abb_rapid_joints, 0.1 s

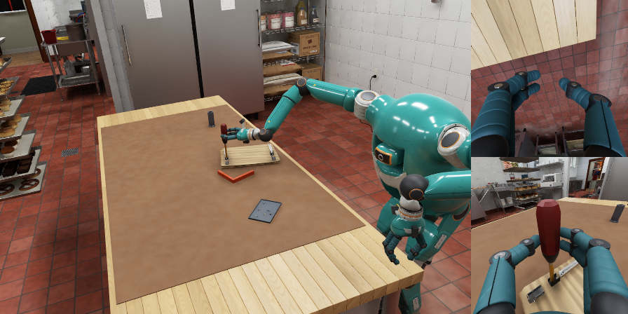R joints 100 89 -114 90 3 -66 -138, 611 -660 919, 65 -75 -15, -76 -65 -1, 24, tips 0 -21 145, 12 21 146, -12 21 146. L joints 69 105 -48 117 -79 80 -161, 411 399 893, 0 0 -100, -96 27 0, 29, tips 0 24 145, 12 -22 146, -12 -23 146. Torso joints 406. Base. Camera 1092 1040 1669, -26 -85 -45, -94 33 -7
T_ROB_R: MoveAbsJ [100.2,89.4,-113.8,90.3,2.8,-65.8,-137.6], vmax, fine, tool0;
T_ROB_R: g_MoveTo 24.5;
T_ROB_R: Set_thumb [0.0,-20.5,144.8];
T_ROB_R: Set_index [11.5,21.0,146.2];
T_ROB_R: Set_middle [-11.5,21.0,146.2];
T_ROB_L: MoveAbsJ [69.0,104.6,-47.8,117.5,-79.4,80.2,-160.7], vmax, fine, tool0;
T_ROB_L: g_MoveTo 29.3;
T_ROB_L: Set_thumb [0.0,23.9,145.5];
T_ROB_L: Set_index [11.5,-22.3,146.4];
T_ROB_L: Set_middle [-11.5,-22.7,146.4];
Set_torso [405.6];
Set_base [0.0,0.0,0.0];

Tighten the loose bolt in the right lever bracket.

T_ROB_R: MoveAbsJ [100.0,89.3,-113.8,90.2,2.7,-65.8,-137.4], vmax, fine, tool0;
T_ROB_R: g_MoveTo 9.0;
T_ROB_R: Set_thumb [0.0,1.1,135.0];
T_ROB_R: Set_index [11.5,4.7,140.9];
T_ROB_R: Set_middle [-11.5,2.9,139.2];
T_ROB_L: MoveAbsJ [69.0,104.6,-47.8,117.4,-79.3,80.1,-160.8], vmax, fine, tool0;
T_ROB_L: Set_thumb [0.0,23.8,145.5];
T_ROB_L: Set_index [11.5,-23.2,146.3];
T_ROB_L: Set_middle [-11.5,-22.8,146.4];
